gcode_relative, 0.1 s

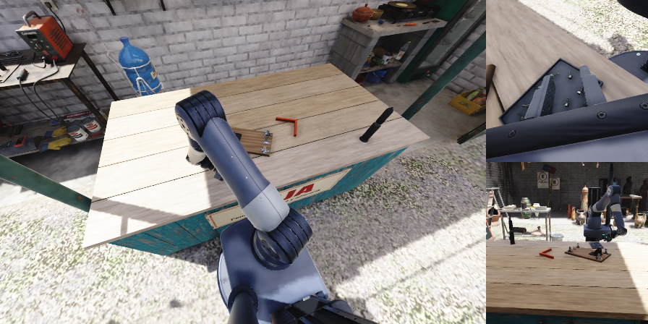R 374 21 807, -43 -78 -45, -87 49 0, 36. Base. Camera 9 132 1469, 54 -18 -82, -31 -95 0

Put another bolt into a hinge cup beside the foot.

G91 G1 X-1.2 Y-1.8 Z-1.5 A0.0 B0.0 C0.0 S13.1
